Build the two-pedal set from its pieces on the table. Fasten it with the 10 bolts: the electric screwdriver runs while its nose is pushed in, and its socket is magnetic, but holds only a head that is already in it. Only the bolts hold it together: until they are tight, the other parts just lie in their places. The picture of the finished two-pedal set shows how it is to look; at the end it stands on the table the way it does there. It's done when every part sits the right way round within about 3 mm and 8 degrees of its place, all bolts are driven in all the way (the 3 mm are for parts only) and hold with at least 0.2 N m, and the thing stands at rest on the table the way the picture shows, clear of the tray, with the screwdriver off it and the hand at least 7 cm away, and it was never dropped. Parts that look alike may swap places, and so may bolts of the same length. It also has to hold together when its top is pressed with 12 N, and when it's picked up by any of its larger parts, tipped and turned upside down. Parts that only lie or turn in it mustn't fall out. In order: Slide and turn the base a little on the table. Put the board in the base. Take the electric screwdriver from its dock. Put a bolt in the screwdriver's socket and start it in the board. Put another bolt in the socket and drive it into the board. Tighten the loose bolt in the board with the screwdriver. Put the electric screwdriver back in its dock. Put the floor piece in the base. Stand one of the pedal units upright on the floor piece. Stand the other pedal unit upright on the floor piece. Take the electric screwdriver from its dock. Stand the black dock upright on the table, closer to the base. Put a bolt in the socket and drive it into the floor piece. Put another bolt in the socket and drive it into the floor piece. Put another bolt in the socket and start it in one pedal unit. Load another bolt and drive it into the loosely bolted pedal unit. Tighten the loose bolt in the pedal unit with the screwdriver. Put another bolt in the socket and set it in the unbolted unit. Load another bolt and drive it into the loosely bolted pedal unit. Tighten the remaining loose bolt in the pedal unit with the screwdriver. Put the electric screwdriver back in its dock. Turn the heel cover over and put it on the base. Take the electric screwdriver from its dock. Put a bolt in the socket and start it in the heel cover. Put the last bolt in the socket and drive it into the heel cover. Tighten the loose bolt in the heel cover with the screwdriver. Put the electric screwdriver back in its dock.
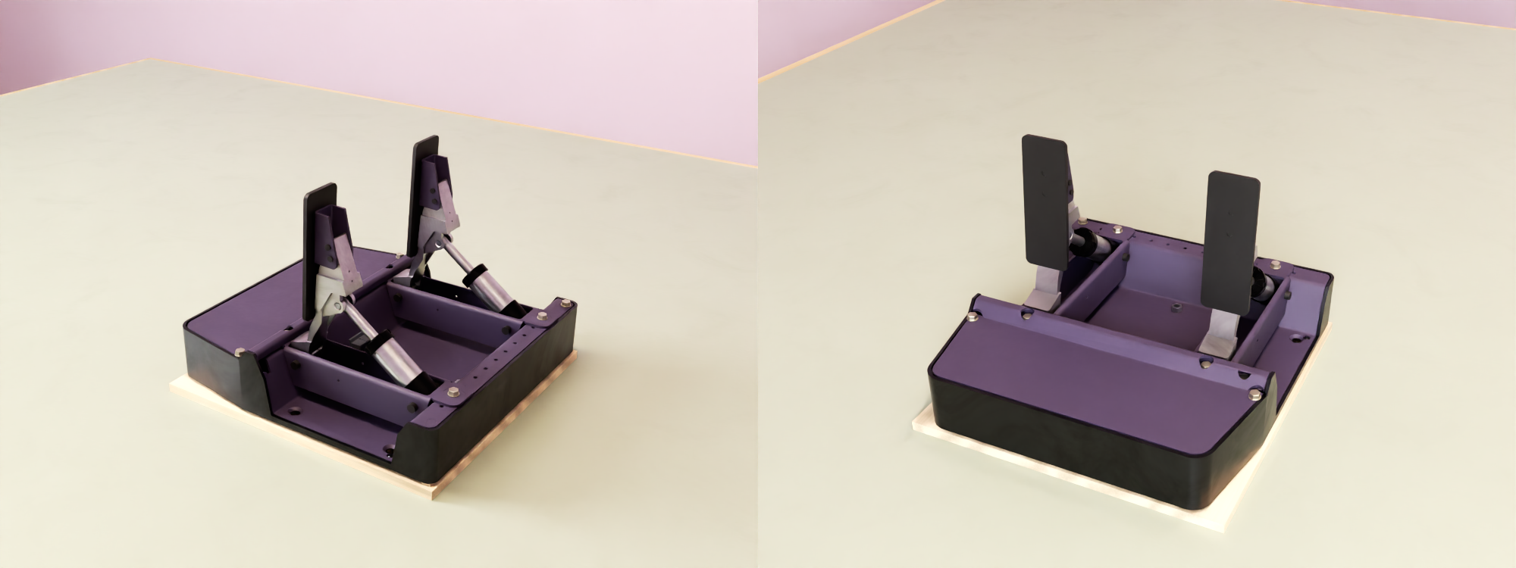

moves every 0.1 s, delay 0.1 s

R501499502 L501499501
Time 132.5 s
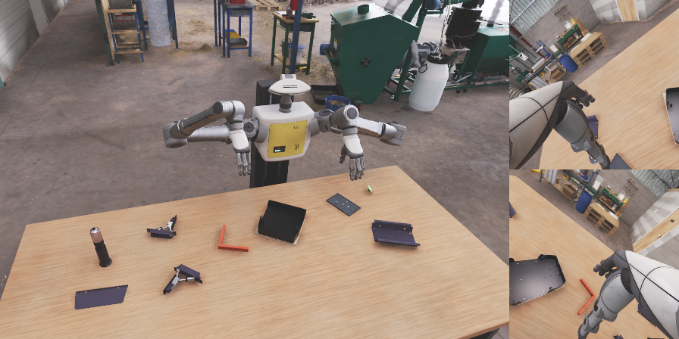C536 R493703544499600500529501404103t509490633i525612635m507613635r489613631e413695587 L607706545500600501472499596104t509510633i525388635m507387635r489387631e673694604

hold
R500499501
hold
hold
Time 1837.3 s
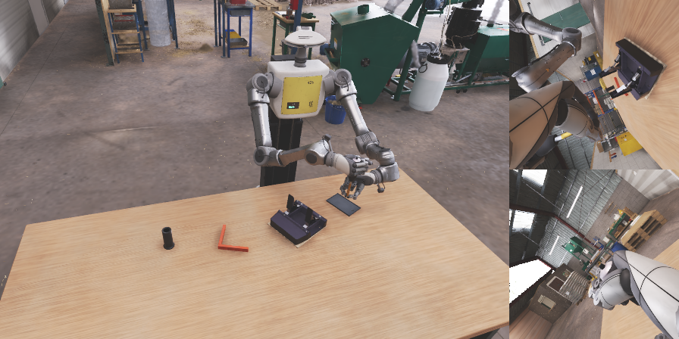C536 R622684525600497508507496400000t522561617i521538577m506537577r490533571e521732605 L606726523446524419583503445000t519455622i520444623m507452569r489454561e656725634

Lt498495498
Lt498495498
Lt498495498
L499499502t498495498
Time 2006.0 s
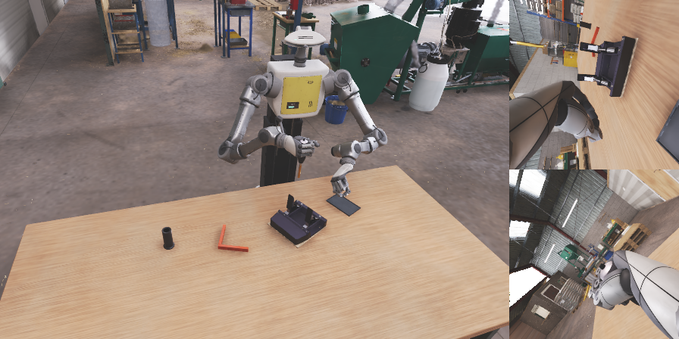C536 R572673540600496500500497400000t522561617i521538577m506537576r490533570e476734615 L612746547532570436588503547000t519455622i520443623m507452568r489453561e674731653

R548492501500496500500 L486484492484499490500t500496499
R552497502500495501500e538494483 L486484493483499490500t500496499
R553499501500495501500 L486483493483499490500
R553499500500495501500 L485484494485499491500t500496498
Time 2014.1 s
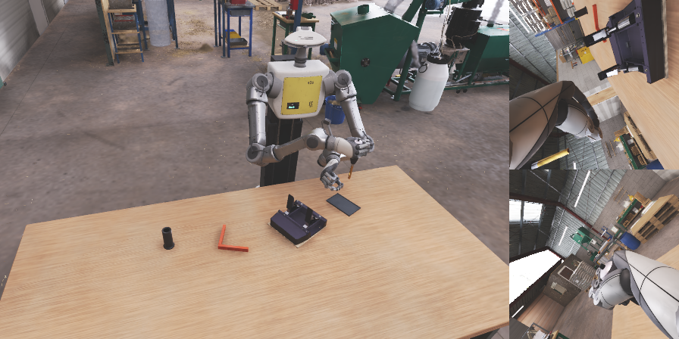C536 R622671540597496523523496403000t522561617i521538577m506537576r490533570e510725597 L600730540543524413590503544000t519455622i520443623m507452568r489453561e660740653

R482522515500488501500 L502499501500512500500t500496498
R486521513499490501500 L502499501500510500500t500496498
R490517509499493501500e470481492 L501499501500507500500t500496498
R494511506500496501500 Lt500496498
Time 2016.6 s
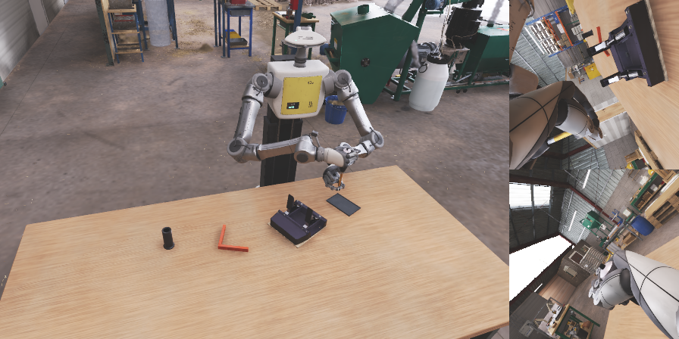C536 R614684547591496541541496409000t522561617i521538577m506537576r490533570e488717595 L600730539526524406596503527000t519455622i520443623m507452568r489453561e671734653

Lt500496498
Lt500496498
Lt500496498
L500497501500499500500t500496498
L499495501500497500500t500496498
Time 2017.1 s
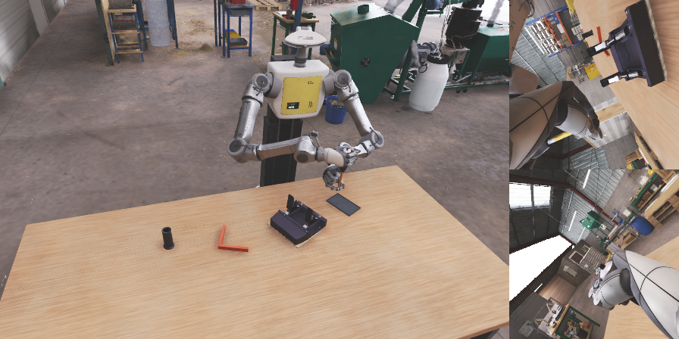C536 R614684547591496541541496409000t522561617i521538577m506537576r490533570e488717595 L600730539526524406596503527000t519455622i520444623m507452568r489453561e671734653

L498492501499495500500t500496498
L498492501499495500500t500496498
L498493501500496500500t500496498
Lt500496498
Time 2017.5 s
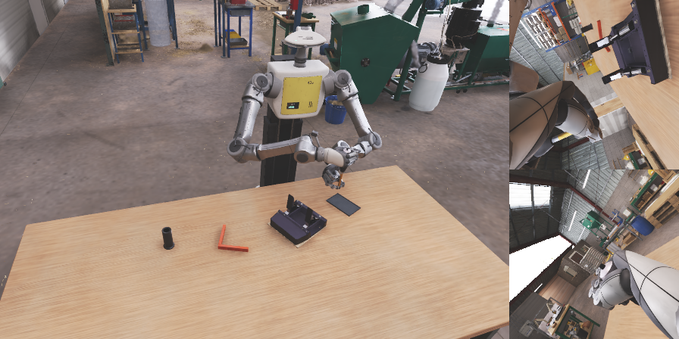C536 R614684547591496541541496409000t522561617i521538577m506537576r490533570e488717595 L600728539531523408594503533000t519455622i520444623m507452568r489453561e668735653

Lt500496498
Lt499496498
Lt499496498
Lt499496498
Lt499496498
Lt499496498
L500498501t499496498
Lt499496498
L500498501t499496498
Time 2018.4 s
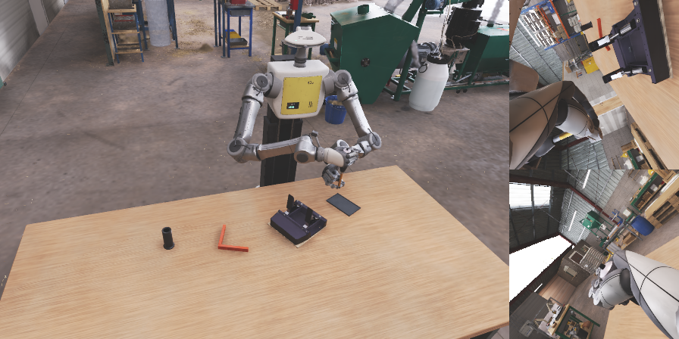C536 R614684547591496541541496409000t522561617i521538577m506537576r490533570e488717595 L600727539532523408594503534000t519455622i520444623m507452568r489453561e667735652

L500498501500499500500t499496499
L499498500500494500500t499496499
L498498500500489500500t499496498
L498498501500496500500t499496498
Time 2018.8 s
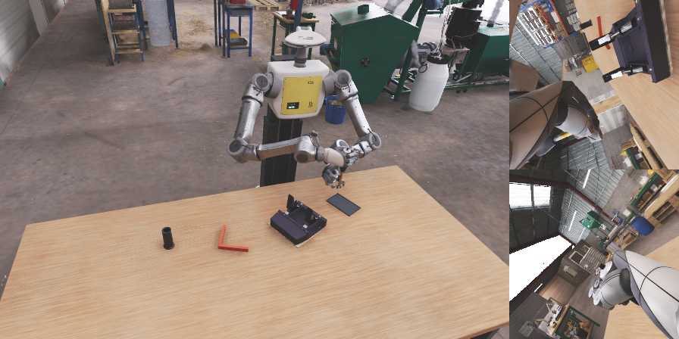C536 R614684547591496541541496409000t522561617i521538577m506537576r490533570e488717595 L600727539537524410592503539000t519455622i520444623m507452568r489453561e663737651

L500498502499508500500t499496498
L503498502499515500500t499496498
L504498502500515500500t499496498
L502498502500505500500t499496498
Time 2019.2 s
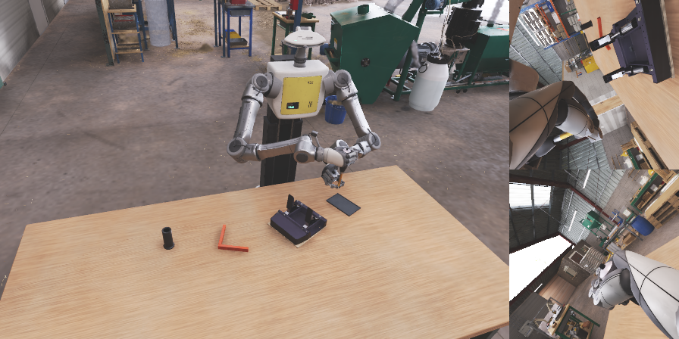C536 R614684547591497541541496409000t522561617i521538577m506537576r490533570e488717595 L600727539528523407596503529000t519455622i520444623m507452568r489453561e671732652

Rm500509485 L499498501500493500500t499496498
L497498501500491500500t499496498
Lt499496498
Lt499496499
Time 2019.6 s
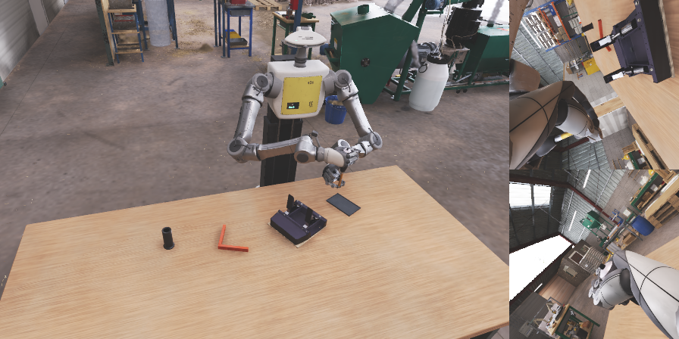C536 R614684547591496541541496409000t522561617i521538577m506537576r490533570e488717595 L600726539532523408594503534000t519455622i520444622m507452568r489453561e667735652

Lt499496499
Lt499496498
Lt499496498
Lt499496498
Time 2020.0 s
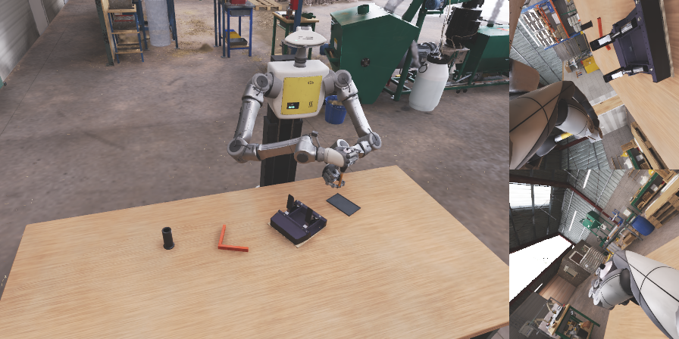C536 R614684547591496541541496409000t522561617i521538577m506537576r490533570e488717595 L600726539533523408594503534000t519455622i520444623m507452568r489453561e667735652

Lt499496499
L500501501t499497499i501503499m500500501
L500503501t499497499
L499505501t499497499r500501501
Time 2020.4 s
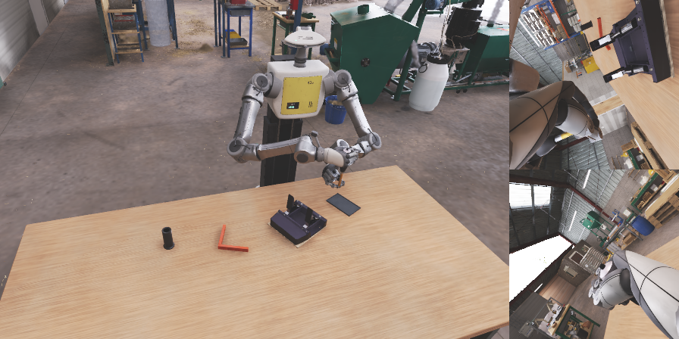C536 R614684547591496541541496409000t522561617i521538577m506537576r490533570e488717595 L600727539533523408594503534000t519455622i520444623m507452568r489453561e667735652

L499504501t499497498m500500501
L500504501t500496499
Lt500496499
L500497501
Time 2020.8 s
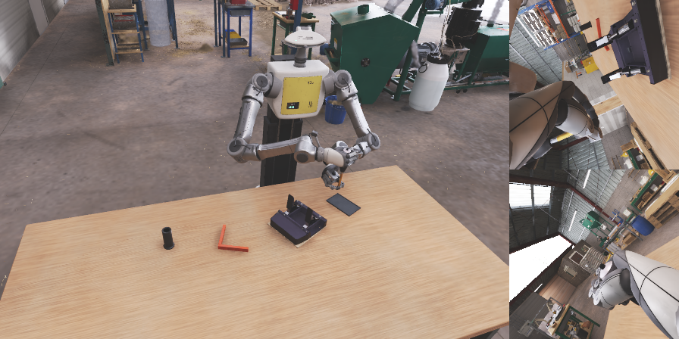C536 R614684547591496541541496409000t522561617i521538577m506537576r490533570e488717595 L600729539533523408594503534000t519455622i520444623m507452570r489454562e666736653

Li500503499
Rm501509486
hold
Lt500496498i500504498r500500501
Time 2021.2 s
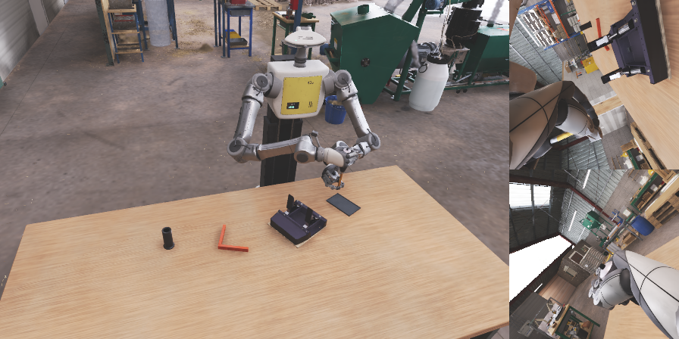C536 R614684547591496541541496409000t522561617i521538577m506537576r490533570e488717595 L600729539533523408594503534000t519454622i520444623m507452570r489454562e666736652

Lt500496498
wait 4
Rm500509486
Lm500500501
hold
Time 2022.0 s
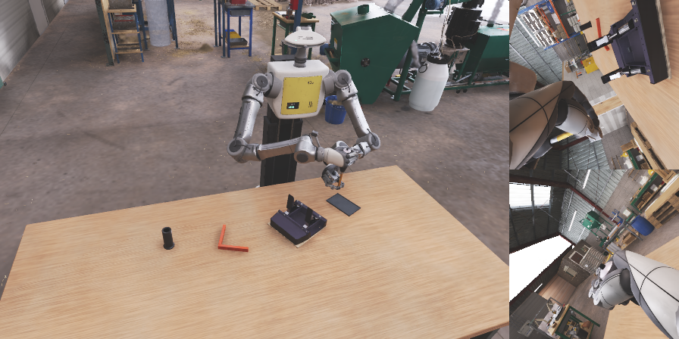C536 R614684547591496541541496409000t522561617i521538577m506537576r490533570e488717595 L600728539533523408594503534000t519455622i520444623m507452570r489454563e666736652

hold
hold
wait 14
Rm500509485
hold
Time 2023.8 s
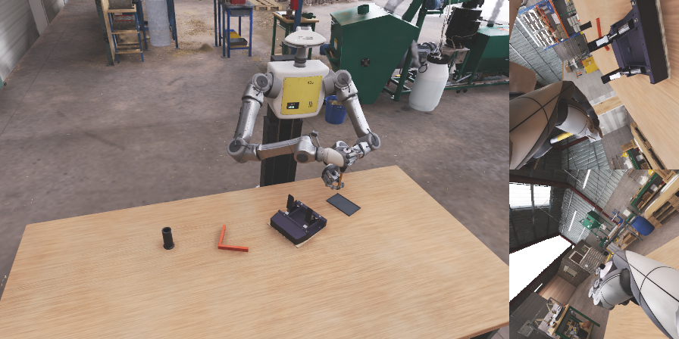C536 R614684547591496541541496409000t522561617i521538577m506537576r490533570e488717595 L600728539533523408594503534000t519455622i520444623m507452570r489454563e666736652

hold
hold
Rr500511489
hold
hold
hold
hold
Rr499511489
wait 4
Rm500509486
hold
hold
R500498502 L500499502
R500496502 L499499503
